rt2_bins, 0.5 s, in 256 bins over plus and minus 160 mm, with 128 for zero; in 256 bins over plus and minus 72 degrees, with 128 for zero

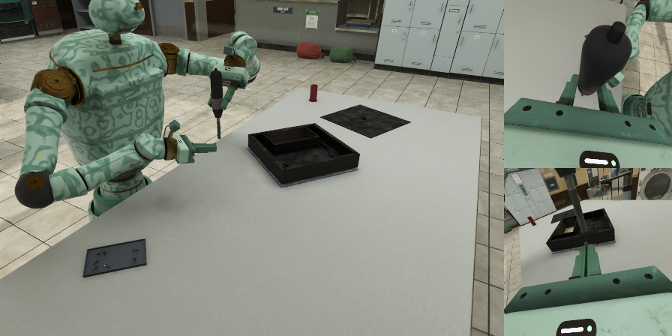R 485 -4 908, 56 80 -18, 82 -58 -1, 2. L 500 18 1050, 2 -74 -67, -100 0 -2, 35. Base. Camera 1088 -805 1407, -43 75 -50, 87 50 0

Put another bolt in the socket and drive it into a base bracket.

0 134 136 130 128 128 128 255 128 128 128 128 128 128 195 128 128 128
